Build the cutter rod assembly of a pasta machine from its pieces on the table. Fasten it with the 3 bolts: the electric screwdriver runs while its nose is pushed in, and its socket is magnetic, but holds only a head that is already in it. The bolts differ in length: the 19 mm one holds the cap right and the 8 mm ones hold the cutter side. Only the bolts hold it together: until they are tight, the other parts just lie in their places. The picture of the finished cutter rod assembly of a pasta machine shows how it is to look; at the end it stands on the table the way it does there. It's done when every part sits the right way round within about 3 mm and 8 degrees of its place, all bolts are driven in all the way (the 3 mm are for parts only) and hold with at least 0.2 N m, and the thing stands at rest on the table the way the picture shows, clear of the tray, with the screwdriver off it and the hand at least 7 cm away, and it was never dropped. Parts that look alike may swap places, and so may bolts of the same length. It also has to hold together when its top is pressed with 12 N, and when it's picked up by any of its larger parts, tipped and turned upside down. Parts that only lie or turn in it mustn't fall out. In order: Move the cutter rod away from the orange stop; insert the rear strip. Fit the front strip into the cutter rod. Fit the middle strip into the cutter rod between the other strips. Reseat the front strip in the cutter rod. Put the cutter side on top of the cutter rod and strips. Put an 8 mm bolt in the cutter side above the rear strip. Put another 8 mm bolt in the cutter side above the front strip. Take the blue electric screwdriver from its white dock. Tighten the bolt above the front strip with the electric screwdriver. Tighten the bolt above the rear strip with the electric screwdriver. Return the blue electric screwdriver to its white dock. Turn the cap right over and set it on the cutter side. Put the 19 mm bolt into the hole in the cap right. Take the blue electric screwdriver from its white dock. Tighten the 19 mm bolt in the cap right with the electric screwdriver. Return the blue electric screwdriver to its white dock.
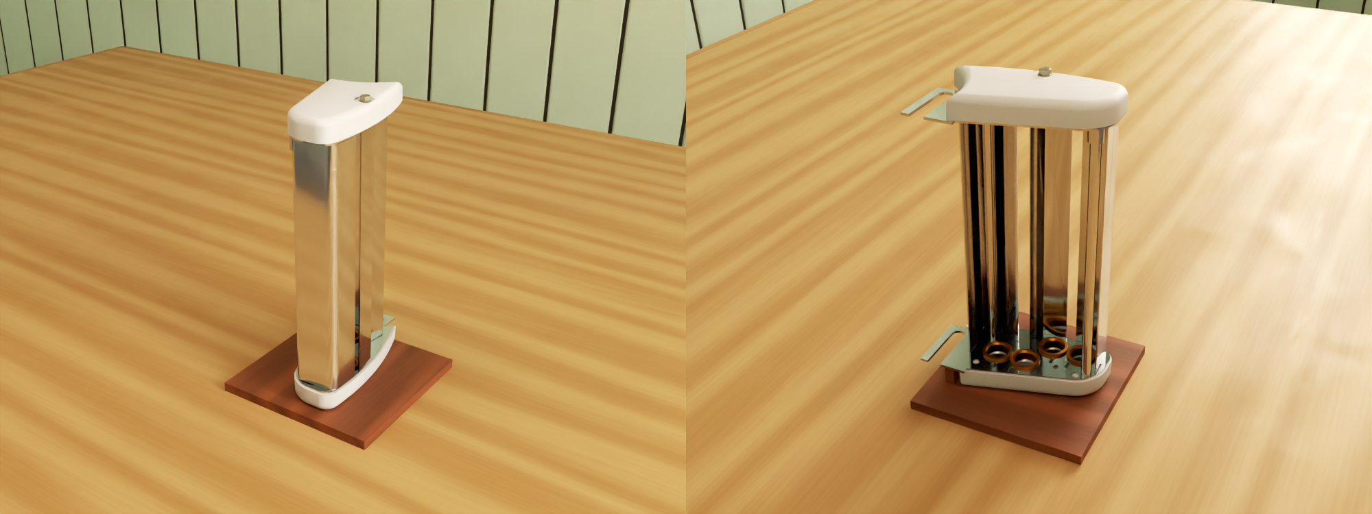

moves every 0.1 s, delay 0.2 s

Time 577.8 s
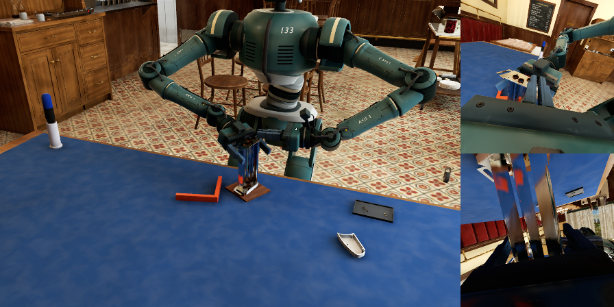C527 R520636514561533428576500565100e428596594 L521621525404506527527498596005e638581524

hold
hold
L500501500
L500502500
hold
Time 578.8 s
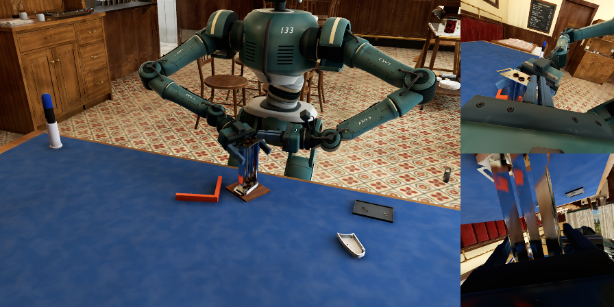C527 R520636514561533428576500565100e428596594 L521622525404506526526497597005e638582524

L501501500
hold
L500501501
hold
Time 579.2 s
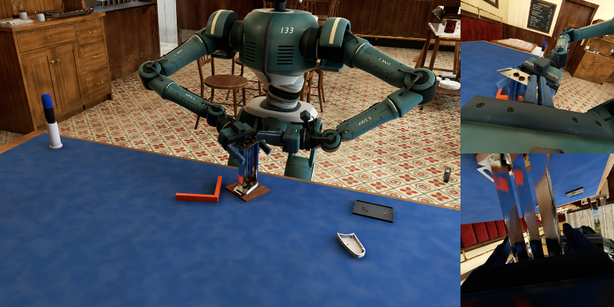C527 R520636514561533428576500565100e428596594 L521622525404506526526497597005e638582524

hold
L500501500
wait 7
Le516548531
hold
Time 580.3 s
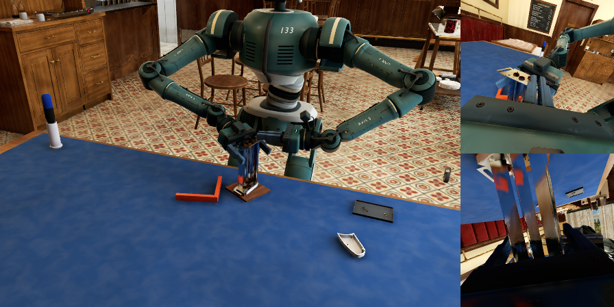C527 R520636514561533428576500565100e428596594 L521622525404505526526497597005e638582524

L503503496
hold
hold
hold
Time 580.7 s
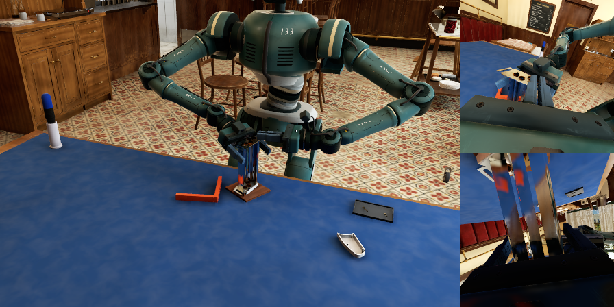C527 R520636514561533428576500565100e428596594 L521622525404505526526497596005e642594532

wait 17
L500501499499501499500
hold
hold
hold
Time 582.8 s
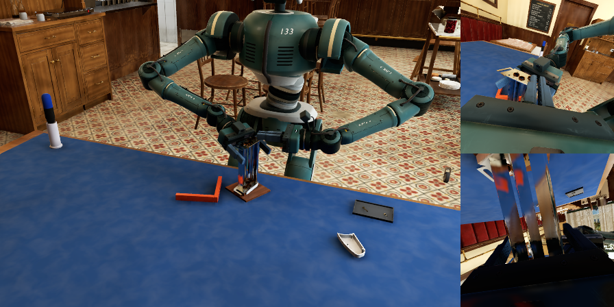C527 R520636514561532428576500565100e428596594 L521622526404506527527497596005e642594532

hold
hold
L500500499
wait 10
L499501499
L498501500500499500500
hold
